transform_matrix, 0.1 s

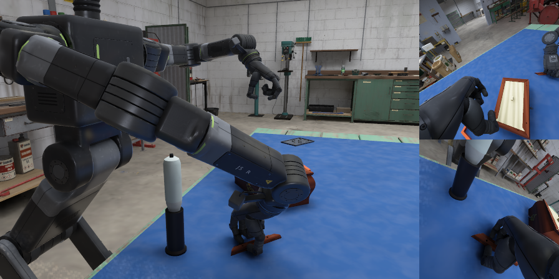R 444 -72 -4, 1 -1 -100, -77 64 -2, 8, tips 17 30 105, 18 64 106, 6 43 71, -10 41 63, -21 40 56. L 390 332 279, -5 -26 -96, -98 18 0, 21, tips 17 -22 106, 17 -72 107, 6 -44 74, -10 -40 66, -21 -39 60. Base. Camera 593 -684 401, -35 91 -24, 93 35 -1
right matrix: -0.639 -0.769 0.010 0.444 -0.769 0.639 -0.014 -0.072 0.004 -0.017 -1.000 -0.004; gripper: 0.008; thumb: 0.017 0.030 0.105; index: 0.018 0.064 0.106; middle: 0.006 0.043 0.071; ring: -0.010 0.041 0.063; little: -0.021 0.040 0.056
left matrix: -0.172 -0.984 -0.051 0.390 -0.949 0.179 -0.258 0.332 0.263 0.004 -0.965 0.279; gripper: 0.021; thumb: 0.017 -0.022 0.106; index: 0.017 -0.072 0.107; middle: 0.006 -0.044 0.074; ring: -0.010 -0.040 0.066; little: -0.021 -0.039 0.060
base: 0.000 0.000 0.000

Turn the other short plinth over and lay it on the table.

right matrix: -0.639 -0.769 0.011 0.444 -0.769 0.639 -0.014 -0.072 0.004 -0.017 -1.000 -0.005; gripper: 0.000; thumb: 0.018 0.034 0.104; index: 0.019 0.060 0.105; middle: 0.006 0.043 0.068; ring: -0.010 0.041 0.061; little: -0.021 0.040 0.054
left matrix: -0.172 -0.984 -0.050 0.390 -0.949 0.179 -0.259 0.332 0.263 0.003 -0.965 0.279; index: 0.016 -0.072 0.107; ring: -0.010 -0.041 0.066
